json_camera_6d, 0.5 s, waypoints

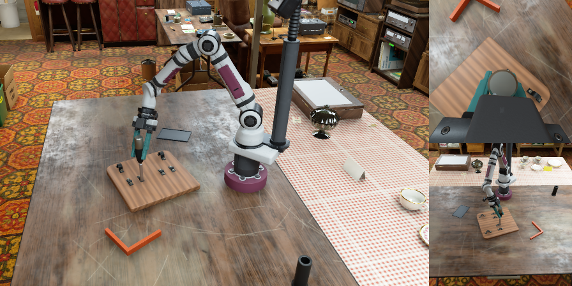R -278 44 1413, -20 98 5, -94 -21 28, 32. Camera 932, 3 -85 -52
{"arm": {"position": [-0.278, 0.044, 1.413], "rotation": [-0.289, -0.007, -0.957, -0.936, -0.209, 0.284], "gripper": 0.032}}

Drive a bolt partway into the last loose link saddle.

{"arm": {"position": [-0.280, 0.033, 1.403], "rotation": [-0.289, -0.004, -0.957, -0.936, -0.209, 0.284], "gripper": 0.000}}
